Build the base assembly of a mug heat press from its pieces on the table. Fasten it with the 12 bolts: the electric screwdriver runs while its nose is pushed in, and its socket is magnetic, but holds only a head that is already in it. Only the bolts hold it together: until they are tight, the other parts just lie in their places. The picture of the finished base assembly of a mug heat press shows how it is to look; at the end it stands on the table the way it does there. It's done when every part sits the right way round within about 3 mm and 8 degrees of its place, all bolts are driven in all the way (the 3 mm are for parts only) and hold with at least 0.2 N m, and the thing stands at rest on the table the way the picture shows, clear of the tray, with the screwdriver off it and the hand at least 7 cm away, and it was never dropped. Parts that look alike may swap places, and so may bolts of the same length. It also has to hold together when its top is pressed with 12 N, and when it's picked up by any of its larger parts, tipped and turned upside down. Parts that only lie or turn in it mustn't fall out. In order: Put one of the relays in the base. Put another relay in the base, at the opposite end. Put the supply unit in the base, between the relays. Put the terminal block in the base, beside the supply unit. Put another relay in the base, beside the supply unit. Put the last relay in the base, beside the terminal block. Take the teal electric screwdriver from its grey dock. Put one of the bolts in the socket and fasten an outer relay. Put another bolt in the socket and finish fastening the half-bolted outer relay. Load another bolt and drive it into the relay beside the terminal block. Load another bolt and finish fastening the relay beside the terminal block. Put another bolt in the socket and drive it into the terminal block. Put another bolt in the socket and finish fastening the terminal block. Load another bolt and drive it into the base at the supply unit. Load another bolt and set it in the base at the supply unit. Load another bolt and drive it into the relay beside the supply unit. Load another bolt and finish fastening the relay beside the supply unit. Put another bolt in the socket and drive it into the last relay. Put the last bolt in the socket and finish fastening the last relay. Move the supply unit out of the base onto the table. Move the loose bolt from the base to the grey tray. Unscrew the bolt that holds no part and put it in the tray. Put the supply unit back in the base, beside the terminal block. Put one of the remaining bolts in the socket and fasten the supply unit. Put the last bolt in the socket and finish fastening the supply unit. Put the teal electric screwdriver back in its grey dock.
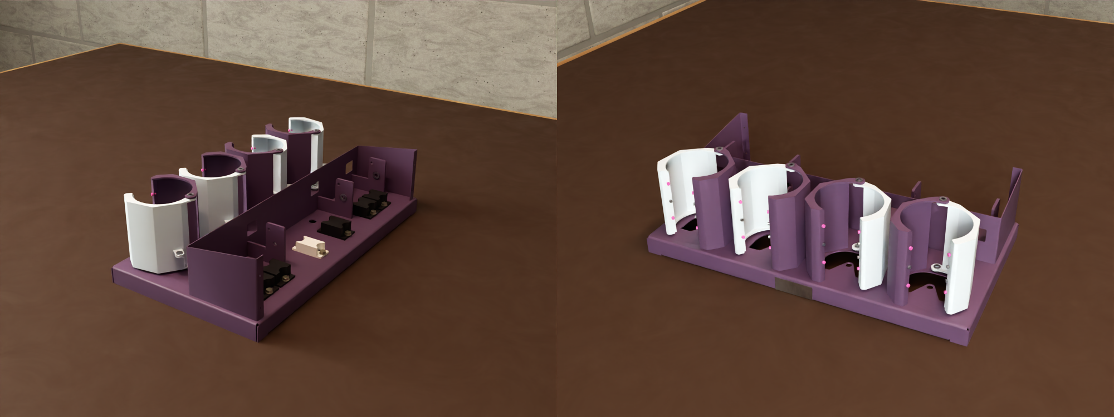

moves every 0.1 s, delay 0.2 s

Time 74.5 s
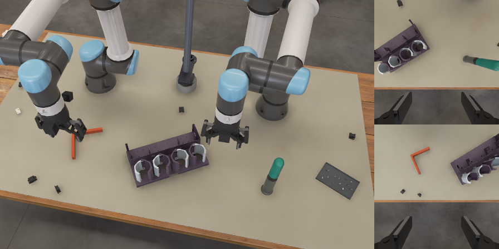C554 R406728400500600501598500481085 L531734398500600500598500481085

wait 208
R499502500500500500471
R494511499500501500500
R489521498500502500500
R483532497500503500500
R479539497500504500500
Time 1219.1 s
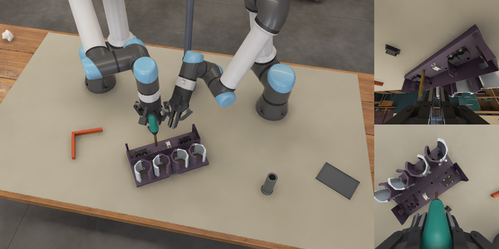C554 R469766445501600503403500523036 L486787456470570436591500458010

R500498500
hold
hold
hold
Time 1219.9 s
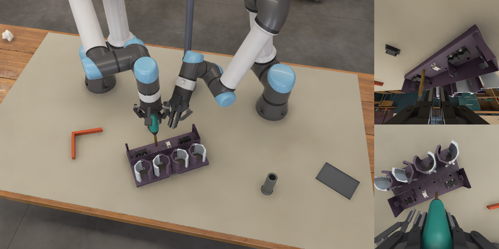C554 R469766445500600503400500504036 L486787456470570436591500458010

hold
hold
hold
hold
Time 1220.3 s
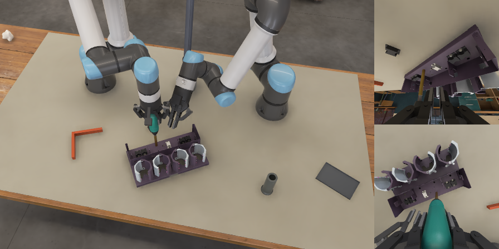C554 R469766445500600503400500504036 L486787456470570436591500458010

hold
hold
hold
hold
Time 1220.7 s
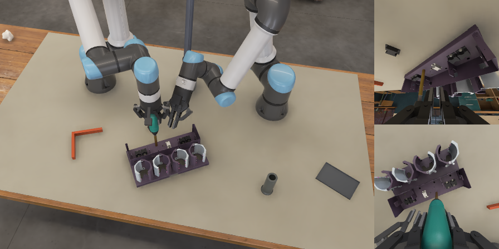C554 R469766445500600503400500504036 L486787456470570436591500458010

hold
hold
hold
hold
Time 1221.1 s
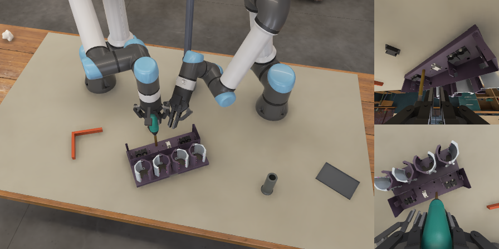C554 R469766445500600503400500504036 L486787456470570436591500458010

hold
hold
hold
hold
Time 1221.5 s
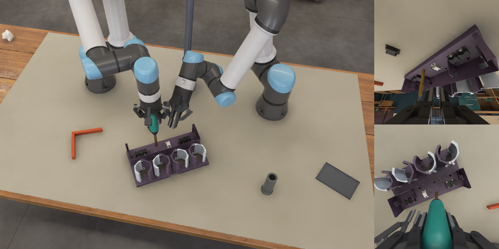C554 R469766445500600503400500504036 L486787456470570436591500458010

hold
hold
hold
hold
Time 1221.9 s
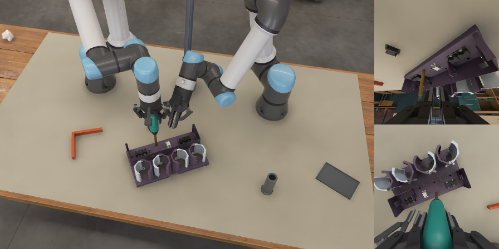C554 R469766445500600503400500504036 L486787456470570436591500458010

hold
hold
hold
hold
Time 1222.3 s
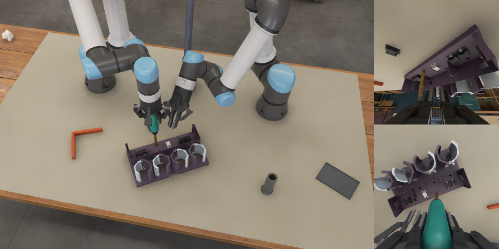C554 R469766445500600503400500504036 L486787456470570436591500458010

R499497500
R499496500
R499496500
R500496500
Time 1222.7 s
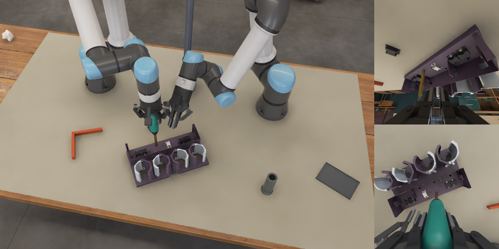C554 R469766445500600503400500504036 L486787456470570436591500458010

R501497500
R500497500
R500496500
R500495500
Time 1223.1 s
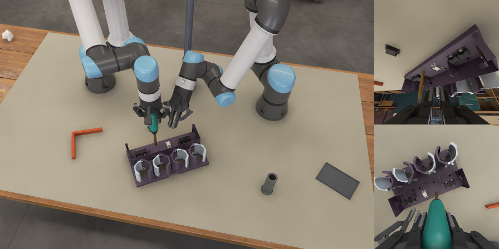C554 R469764445499600503400499504036 L486787456470570436591500458010

R500496500
R500497500
hold
hold
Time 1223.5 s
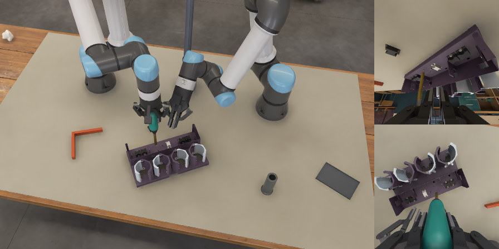C554 R469763445499600503400499504036 L486787456470570436591500458010

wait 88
R500499500500502500500
R500502500500510500500
R501503500500521499500
R501502500500534499500
